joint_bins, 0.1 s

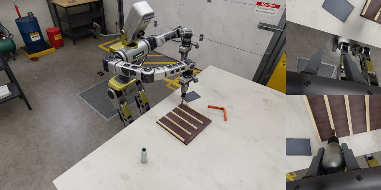R joints 91 -6 -87 60 -90 93 72, 480 82 214, 0 0 -100, -11 -99 0, 36. L joints 110 72 -85 123 -71 106 54, 331 291 319, 0 0 -100, 0 -100 0, 44. Torso joints 405. Base. Camera 929 -897 1011, -51 59 -63, 76 65 0

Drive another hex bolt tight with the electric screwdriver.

126 129 127 129 127 126 129 59 128 128 128 128 128 128 128 102 128 128 128 128
